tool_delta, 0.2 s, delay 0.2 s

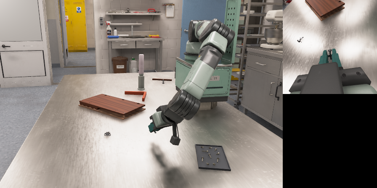R 51 396 867, -36 65 67, 88 1 47, 17. Camera 443, 0 29 96, 100 0 0

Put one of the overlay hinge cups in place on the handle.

R552512530487477513493
